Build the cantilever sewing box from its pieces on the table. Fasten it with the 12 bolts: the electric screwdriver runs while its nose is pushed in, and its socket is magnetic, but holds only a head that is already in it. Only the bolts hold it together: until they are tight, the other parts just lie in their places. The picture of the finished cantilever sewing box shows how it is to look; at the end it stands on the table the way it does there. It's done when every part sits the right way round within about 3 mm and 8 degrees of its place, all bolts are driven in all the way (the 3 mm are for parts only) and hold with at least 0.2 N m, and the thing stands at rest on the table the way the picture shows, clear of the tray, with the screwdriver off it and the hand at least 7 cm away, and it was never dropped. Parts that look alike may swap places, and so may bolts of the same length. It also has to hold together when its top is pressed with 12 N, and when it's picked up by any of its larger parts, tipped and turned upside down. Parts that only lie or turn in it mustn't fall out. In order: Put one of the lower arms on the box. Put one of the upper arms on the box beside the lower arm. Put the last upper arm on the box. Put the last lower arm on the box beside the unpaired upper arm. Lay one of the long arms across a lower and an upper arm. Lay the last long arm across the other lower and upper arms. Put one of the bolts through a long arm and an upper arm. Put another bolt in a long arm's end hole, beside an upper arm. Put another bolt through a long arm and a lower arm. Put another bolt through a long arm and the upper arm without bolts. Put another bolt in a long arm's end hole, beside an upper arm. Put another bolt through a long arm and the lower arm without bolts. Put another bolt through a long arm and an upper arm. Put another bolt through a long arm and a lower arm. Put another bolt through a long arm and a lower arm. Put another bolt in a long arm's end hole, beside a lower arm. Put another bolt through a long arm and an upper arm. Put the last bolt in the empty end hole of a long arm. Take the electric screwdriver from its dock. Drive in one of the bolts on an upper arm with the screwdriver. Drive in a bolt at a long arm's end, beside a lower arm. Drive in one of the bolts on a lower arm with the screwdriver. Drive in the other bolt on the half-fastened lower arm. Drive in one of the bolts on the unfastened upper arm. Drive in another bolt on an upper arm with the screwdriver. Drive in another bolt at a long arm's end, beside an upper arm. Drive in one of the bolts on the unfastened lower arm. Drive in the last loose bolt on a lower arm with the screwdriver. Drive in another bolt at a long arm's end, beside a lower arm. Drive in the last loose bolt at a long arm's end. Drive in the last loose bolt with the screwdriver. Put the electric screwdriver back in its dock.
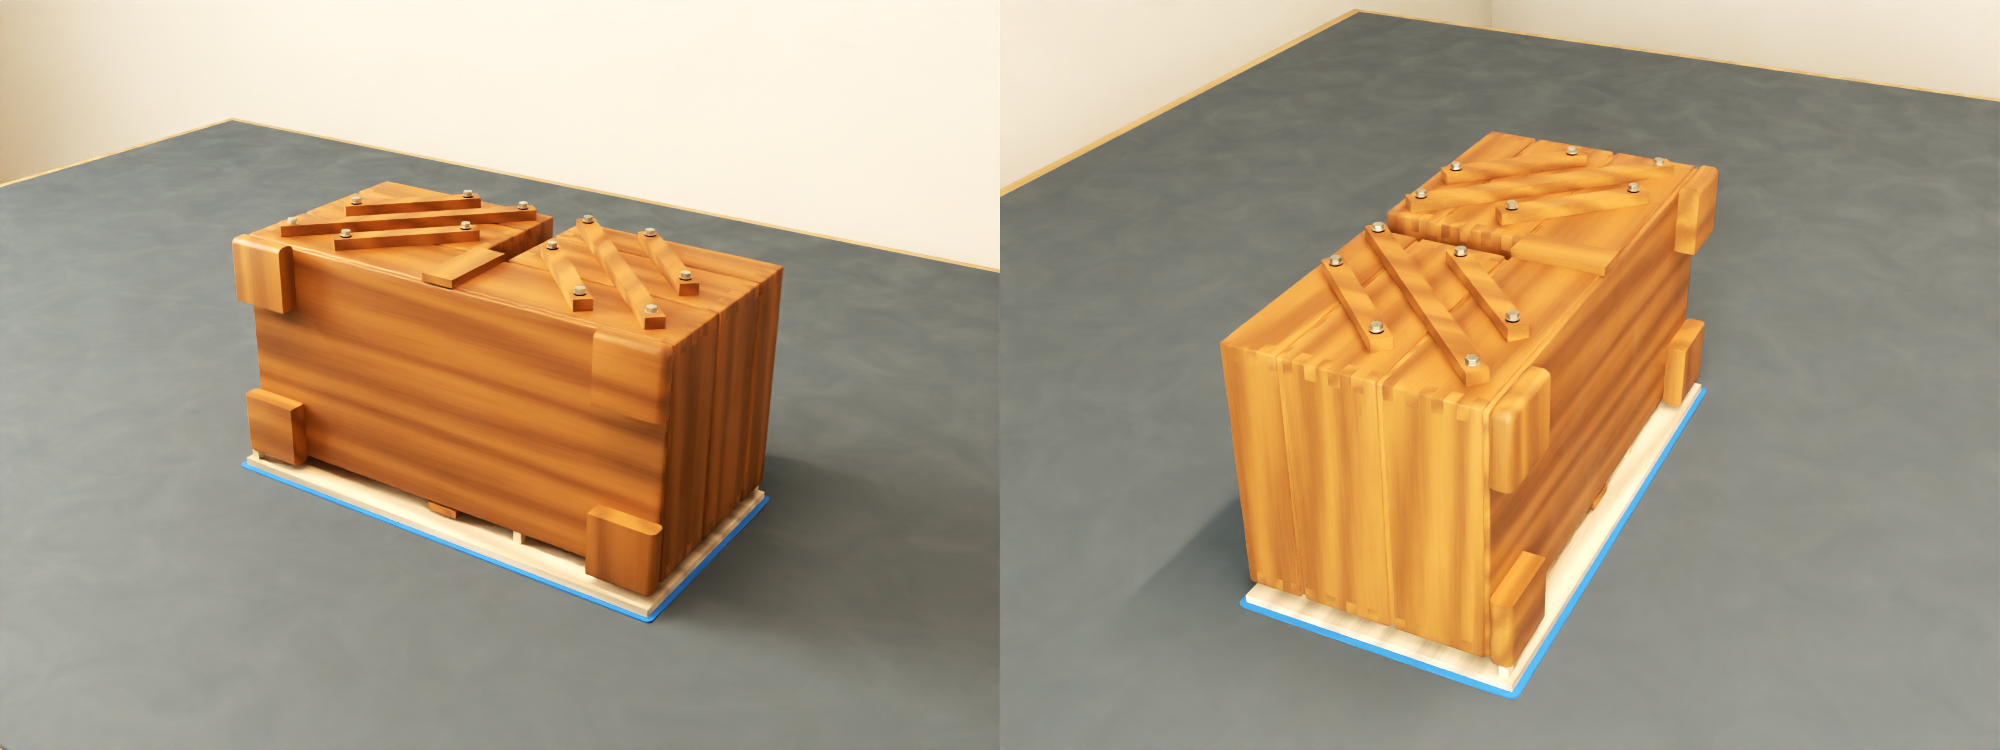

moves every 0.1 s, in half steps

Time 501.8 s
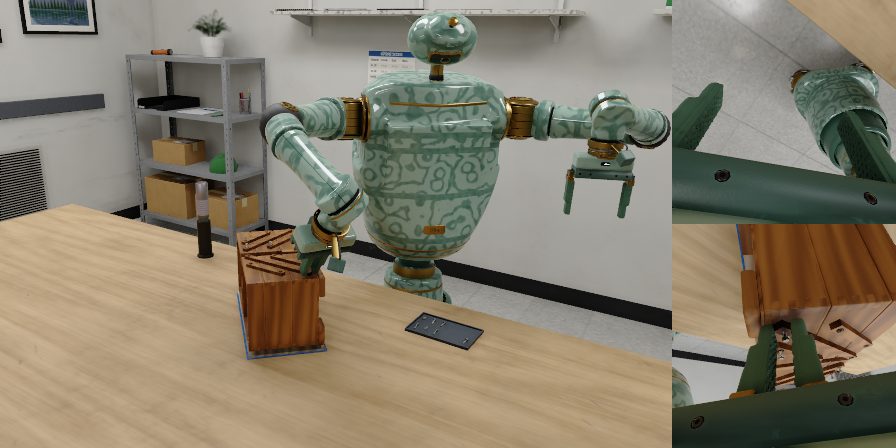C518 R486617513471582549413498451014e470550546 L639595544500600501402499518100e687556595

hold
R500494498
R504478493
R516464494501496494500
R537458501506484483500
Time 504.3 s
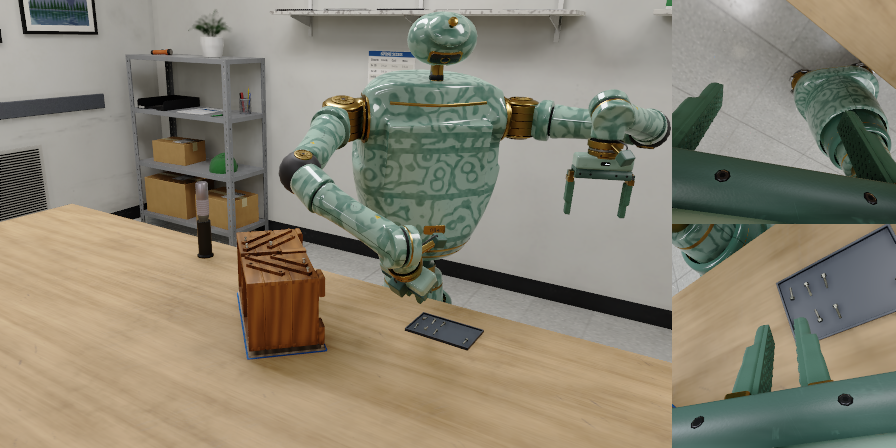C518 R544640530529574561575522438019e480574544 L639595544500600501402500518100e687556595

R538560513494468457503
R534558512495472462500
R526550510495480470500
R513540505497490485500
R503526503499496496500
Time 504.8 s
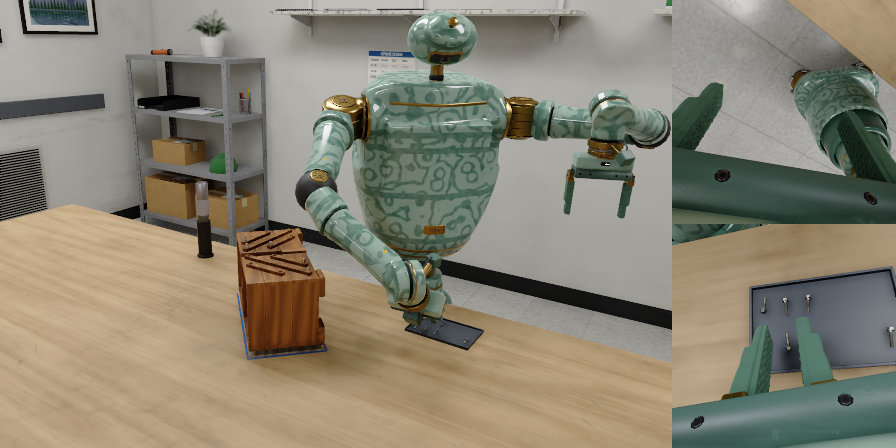C518 R551654532535567565589500454022e489585546 L639595544500600501402500518100e687556595

R500512500
hold
hold
hold
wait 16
R500502502500502500489
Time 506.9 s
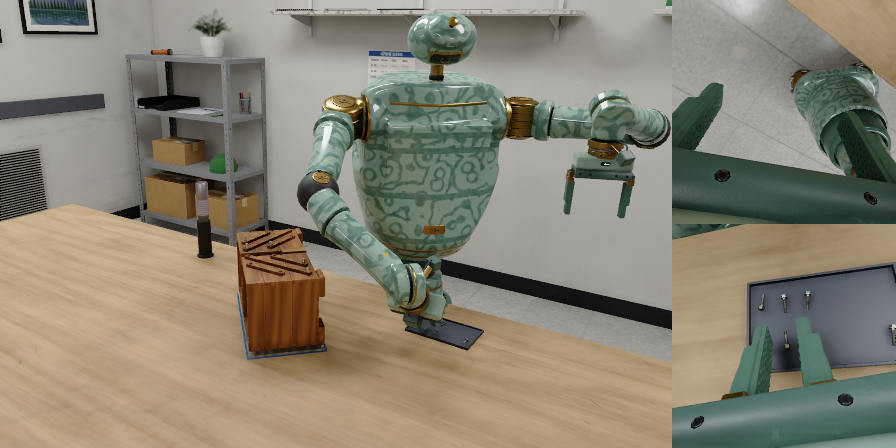C518 R551654532535568565589499454022e490586546 L639595544500600501402499518100e687556595

R498510500500504500500
R498518500500504500500
R498518500
R498514500498502500500
hold
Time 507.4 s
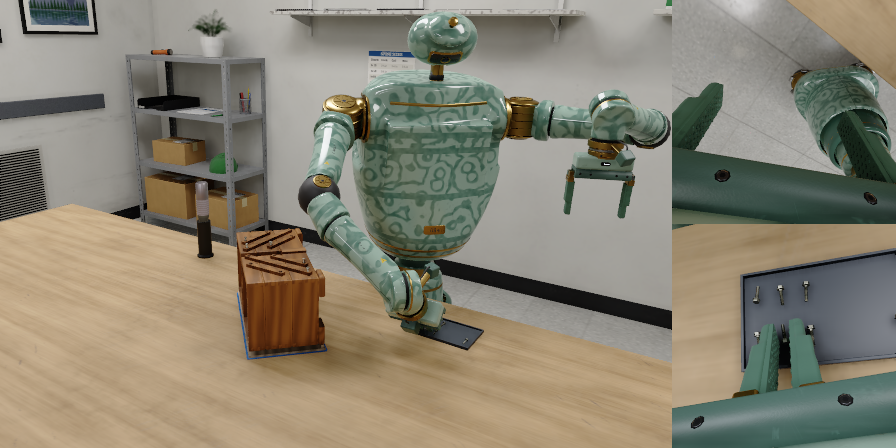C518 R550658532537568564587499451011e490588547 L639595544500600501402499518100e687556595

hold
R500502502500500500489
hold
hold
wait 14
R500498502
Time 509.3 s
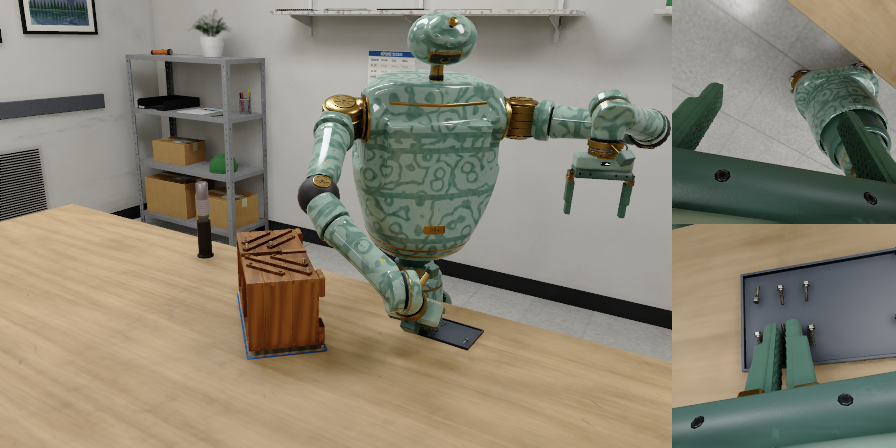C518 R550658532537568564587499451006e490588547 L639595544500600501402499518100e687556595

R498480501
R492460500501504506500
R477442494503516521500
R462434489506526534500
R452428486506530543500
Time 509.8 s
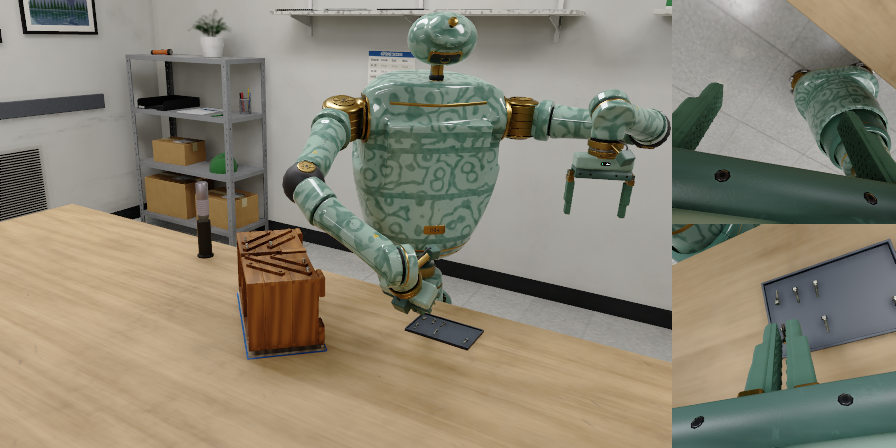C518 R544645530532572561579515440006e482581546 L639595544500600501402499518100e687556595

R450428486508532545500
R452426486507532547500
R453426489507532547500
R451428488507534547500
R449430488507534547500
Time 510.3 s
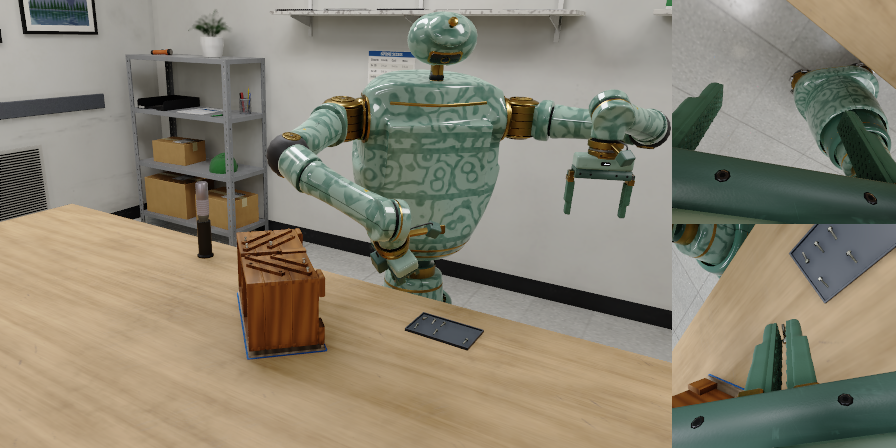C518 R531626527518580558543546422006e474565545 L639595544500600501402499518100e687556595

R448428485507534547500
R446426485505532547500
R444426486505534547500
R443428488503534546500
R445432489501534548500
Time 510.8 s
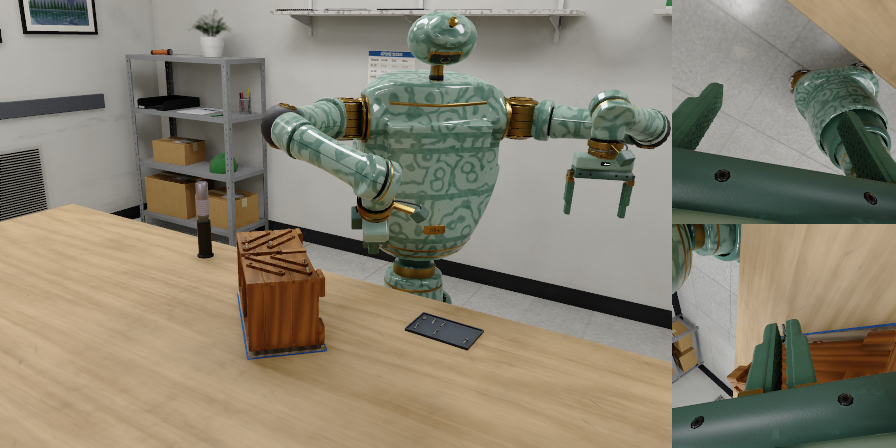C518 R517607523502582557495557418006e471550546 L639595544500600501402499518100e687556595

R446442487497534547500
R442462486493536546500
R434484484490536543500
R425502480488536542500
R421512477485536544500
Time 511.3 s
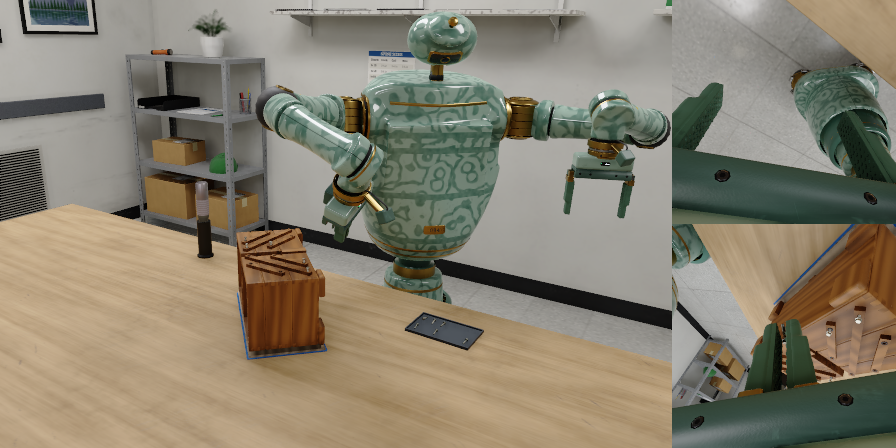C518 R500601519488584553448539424006e468542548 L639595544500600501402499518100e687556595

R419518476485536544500
R415522476484536541500e484510506
R413524477484536541500
R416524480484534541500
R429528481487530536500
